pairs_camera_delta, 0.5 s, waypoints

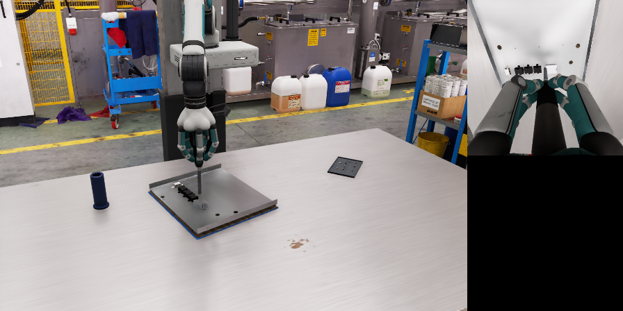R -103 1 1188, 1 92 39, -39 36 -85, 22, tips 0 -18 147, 20 -6 147, 11 17 147, -11 15 146, -16 -5 146. Base. Camera 650, 0 -91 -40

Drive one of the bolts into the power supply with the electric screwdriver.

position x=-10 y=+9 z=-4 rotation rx=+0.5 ry=+0.2 rz=-0.5 grip=-2 thumb thumb_x=+1 thumb_y=+27 thumb_z=-18 index index_x=-38 index_y=+17 index_z=-34 middle middle_x=-21 middle_y=-38 middle_z=-37 ring ring_x=+26 ring_y=-30 ring_z=-33 little little_x=+29 little_y=+11 little_z=-22 | base forward=+0 left=+0 turn_left=+0.0
